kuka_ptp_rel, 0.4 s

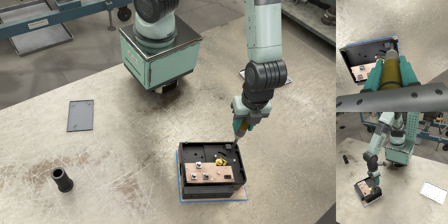R joints -16 36 -22 108 28 41 8, 469 -15 209, 2 9 -100, 52 85 9, 33. Camera 662 -489 829, -46 40 -80, 57 82 8

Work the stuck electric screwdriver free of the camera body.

PTP_REL {A1 -2.13, A2 0.22, A3 -1.65, A4 -1.31, A5 -1.97, A6 1.74, A7 2.72}
GRIP(0.0)
